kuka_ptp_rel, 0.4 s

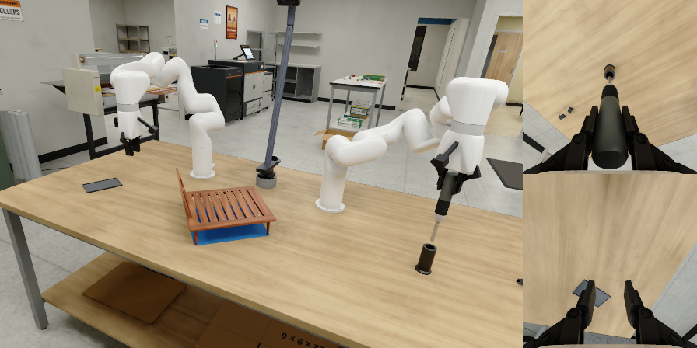R joints 65 -45 -61 132 -40 78 -82, 428 -402 232, 0 0 -100, 97 26 0, 40. L joints -119 73 121 103 -64 113 -36, 335 699 303, 2 -1 -100, -50 -86 0, 31. Camera 1315 540 646, -85 -37 -38, -42 91 5

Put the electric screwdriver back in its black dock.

R: GRIP(39.4)
L: PTP_REL {A1 -2.37, A2 3.26, A3 -2.78, A4 5.48, A5 -2.37, A6 -3.33, A7 0.60}
L: GRIP(0.0)
